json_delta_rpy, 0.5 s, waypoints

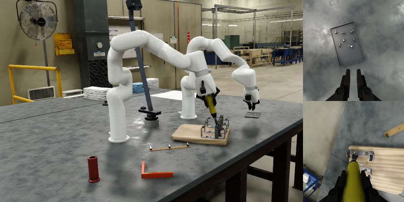R 505 -36 230, 25 12 -96, -87 -42 -28, 33. L 441 568 90, -8 34 -94, 100 6 -7, 15. Camera 1361 -1286 538, -71 68 -19, 69 72 -4

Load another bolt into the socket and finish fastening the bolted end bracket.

{"right": {"position": {"x": 3.3, "y": 1.2, "z": -9.0}, "rotation": {"roll": 0.0, "pitch": -0.1, "yaw": 0.0}, "grip": 0.00}, "left": {"position": {"x": -3.5, "y": 40.7, "z": -9.0}, "rotation": {"roll": -0.1, "pitch": -0.9, "yaw": 31.9}, "grip": 0.15}}
